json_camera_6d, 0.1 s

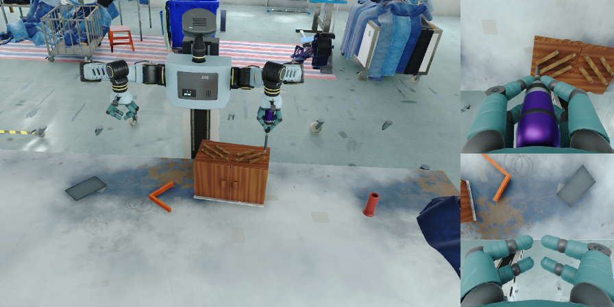R -451 -146 1563, -4 83 55, -100 -4 -1, 9, tips 19 -13 109, 19 13 109, -19 13 109, -19 -13 110. L 151 -117 1464, -4 82 58, -100 -4 -1, 7, tips 19 11 129, 19 -12 130, -19 -5 128, -19 4 128. Base. Camera 1832, 5 -83 -56
{"right": {"position": [-0.451, -0.146, 1.563], "rotation": [-0.011, 0.554, -0.832, -0.999, -0.042, -0.014], "gripper": 0.009, "thumb": [0.019, -0.013, 0.109], "index": [0.019, 0.013, 0.109], "middle": [-0.019, 0.013, 0.109], "ring": [-0.019, -0.013, 0.110]}, "left": {"position": [0.151, -0.117, 1.464], "rotation": [-0.015, 0.575, -0.818, -0.999, -0.039, -0.009], "gripper": 0.007, "thumb": [0.019, 0.011, 0.129], "index": [0.019, -0.012, 0.130], "middle": [-0.019, -0.005, 0.128], "ring": [-0.019, 0.004, 0.128]}, "base": [0.000, 0.000, 0.000]}

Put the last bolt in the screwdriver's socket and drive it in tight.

{"right": {"position": [-0.451, -0.146, 1.563], "rotation": [-0.011, 0.554, -0.832, -0.999, -0.042, -0.015], "gripper": 0.009, "thumb": [0.019, -0.013, 0.109], "index": [0.019, 0.013, 0.109], "middle": [-0.019, 0.013, 0.109], "ring": [-0.019, -0.013, 0.110]}, "left": {"position": [0.151, -0.107, 1.469], "rotation": [-0.015, 0.575, -0.818, -0.999, -0.039, -0.009], "gripper": 0.000, "thumb": [0.017, -0.013, 0.113], "index": [0.029, 0.025, 0.102], "middle": [-0.019, 0.024, 0.106], "ring": [-0.019, -0.025, 0.104]}, "base": [0.000, 0.000, 0.000]}
